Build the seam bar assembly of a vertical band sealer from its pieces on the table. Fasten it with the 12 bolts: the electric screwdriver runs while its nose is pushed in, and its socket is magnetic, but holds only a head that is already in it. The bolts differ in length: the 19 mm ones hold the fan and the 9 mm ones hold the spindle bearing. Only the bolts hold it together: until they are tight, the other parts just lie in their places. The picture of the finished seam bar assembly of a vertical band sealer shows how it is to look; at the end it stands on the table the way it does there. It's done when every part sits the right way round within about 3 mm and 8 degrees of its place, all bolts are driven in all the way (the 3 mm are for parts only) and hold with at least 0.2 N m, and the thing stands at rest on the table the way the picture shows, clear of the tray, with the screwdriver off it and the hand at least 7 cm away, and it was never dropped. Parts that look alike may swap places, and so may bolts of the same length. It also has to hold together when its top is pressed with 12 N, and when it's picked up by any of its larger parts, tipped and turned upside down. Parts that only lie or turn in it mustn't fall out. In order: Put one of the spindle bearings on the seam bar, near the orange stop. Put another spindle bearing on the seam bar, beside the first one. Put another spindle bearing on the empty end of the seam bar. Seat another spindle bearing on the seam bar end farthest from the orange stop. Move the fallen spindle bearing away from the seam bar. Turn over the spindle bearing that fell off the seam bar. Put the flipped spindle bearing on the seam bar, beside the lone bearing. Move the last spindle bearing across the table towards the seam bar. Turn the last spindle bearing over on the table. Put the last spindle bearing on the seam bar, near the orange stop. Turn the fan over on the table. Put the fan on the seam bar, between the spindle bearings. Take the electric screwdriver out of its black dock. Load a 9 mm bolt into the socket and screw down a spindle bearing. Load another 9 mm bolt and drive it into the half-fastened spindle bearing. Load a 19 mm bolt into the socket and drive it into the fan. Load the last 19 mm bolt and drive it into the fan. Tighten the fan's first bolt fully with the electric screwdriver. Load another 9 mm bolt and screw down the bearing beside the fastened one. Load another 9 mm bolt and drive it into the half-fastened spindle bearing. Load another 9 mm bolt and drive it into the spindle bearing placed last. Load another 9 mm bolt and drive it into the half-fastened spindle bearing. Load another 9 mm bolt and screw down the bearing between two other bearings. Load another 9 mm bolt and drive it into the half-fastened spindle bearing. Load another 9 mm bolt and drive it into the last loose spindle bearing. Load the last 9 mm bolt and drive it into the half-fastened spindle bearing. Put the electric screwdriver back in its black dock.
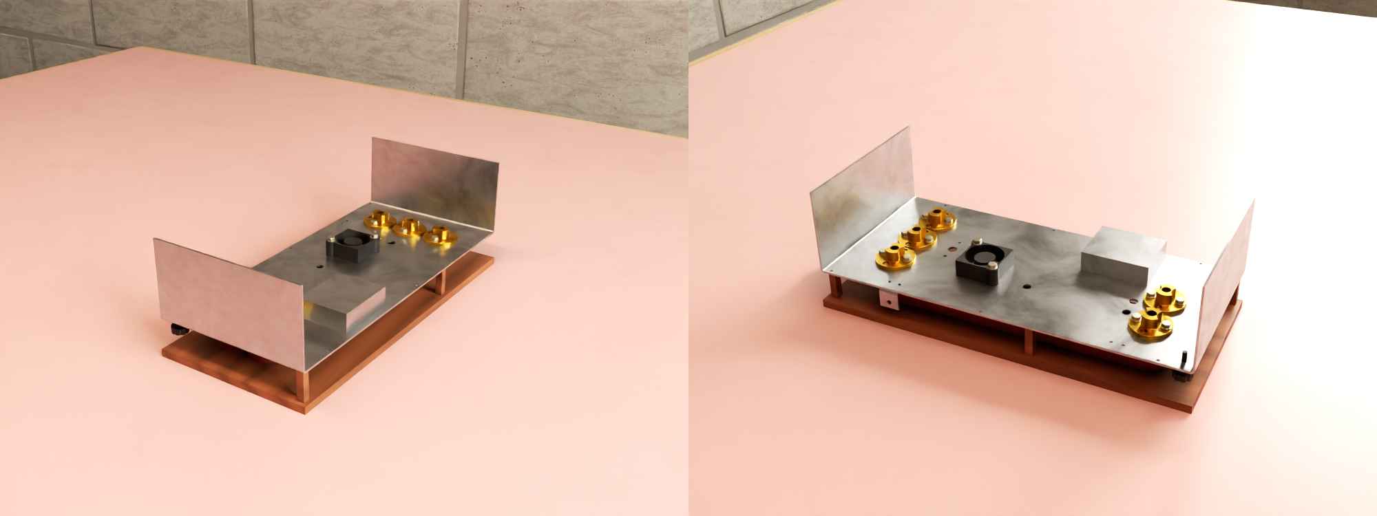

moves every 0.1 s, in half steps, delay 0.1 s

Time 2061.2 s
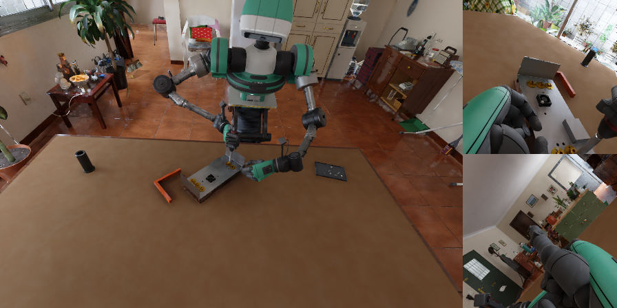C542 R531639423588493454453487413000t566594580i522536569m505532558r489529554l473536567e429626502 L531667411437550560569500572001t518465606i518441607m506457574r490460566l478461560e618641473

hold
hold
hold
R498502499
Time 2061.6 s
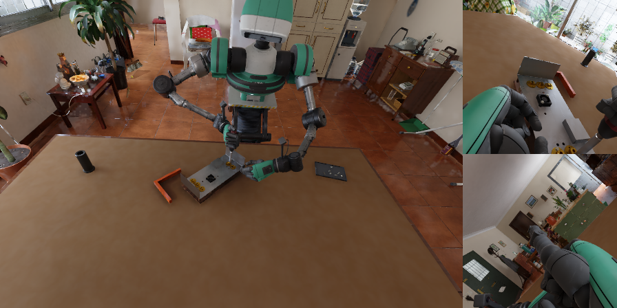C542 R531639423588493454453486413000t566594580i522536569m505532558r489529554l473536567e429626502 L531667411437550560569500572001t518465606i518441607m506457574r490460566l478461560e618641473

R497496501
R497490501
R496488502
R496480502
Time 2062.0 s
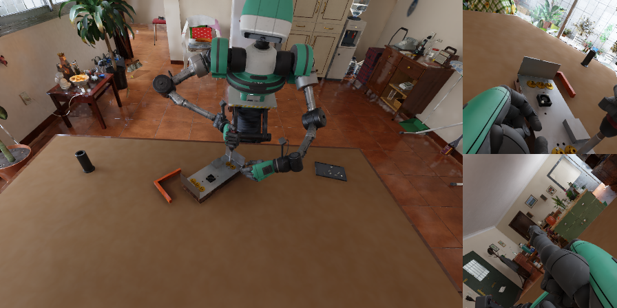C542 R531638423588492453453487413000t566594580i522536569m505532558r489529554l473536568e429625502 L531668411437550560569500572001t518465606i518441607m506457574r490460566l478461560e618641473

R498472503
R501478503
hold
hold
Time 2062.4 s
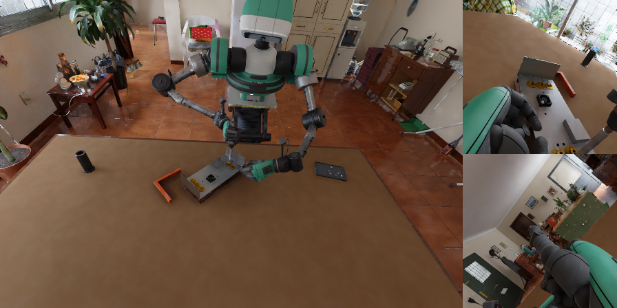C542 R530634424588491453453487413000t566594580i522536569m505532558r489529554l473536568e428624502 L531667411437550560569500572001t518465606i518441607m506457574r490460566l478461560e618641473

hold
hold
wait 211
Le508490496
Le518478488
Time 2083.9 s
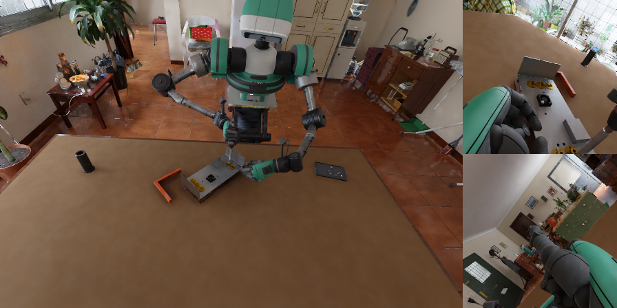C542 R530634424588491453453487413000t566594580i522536569m505532558r489529554l473536568e428624502 L531668411437550560569500572001t518465606i518441607m506457574r490460566l478461560e618641473

Le525466483
Le525462481
Le522460481
Le519462482
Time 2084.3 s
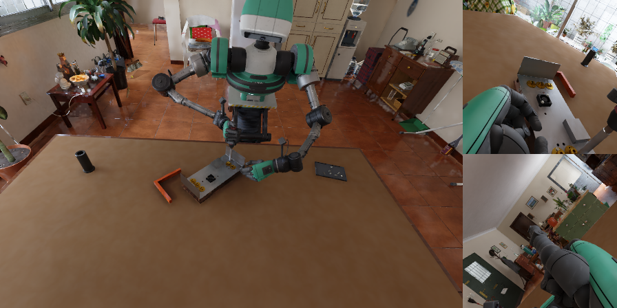C542 R530634424588491453453487413000t566594580i522536569m505532558r489529554l473536568e428624502 L531667411438550560569500572001t518465606i518441607m506457574r490460566l478461560e622636470

Le517462482
Le512460482
Le507468486
hold
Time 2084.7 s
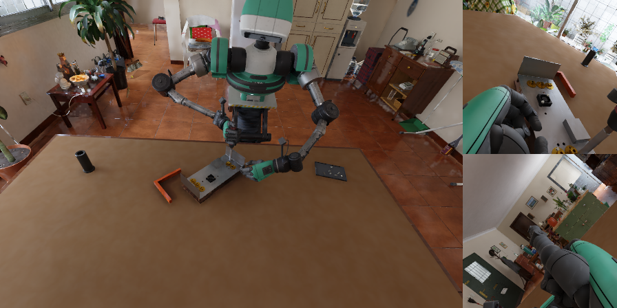C542 R530634424588491453453487413000t566594580i522536569m505532558r489529554l473536568e428624502 L531668411437550560569500572001t518465606i518441607m506457574r490460566l478461560e625628466

hold
hold
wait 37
R500494500 L512498503494506498500
R500486500 L530500505483516493500
